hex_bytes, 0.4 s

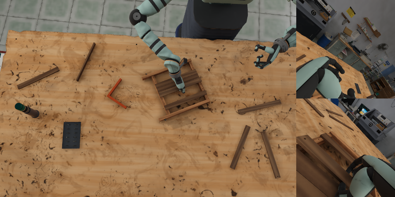R 193 1437 437, 10 100 1, 33 -3 -94, 13, tips 13 22 90, 14 58 92, 5 38 52. L 453 1025 450, -100 0 5, 4 -26 97, 26, tips 13 -13 91, 13 -66 92, 5 -36 62. Base. Camera 1466, 1 97 25, 100 -1 0

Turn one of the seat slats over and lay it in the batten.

800800800800800800C747FC7D07FC7FE8217F8800800800800800800800800800AD6800800800800800800800800800800800800
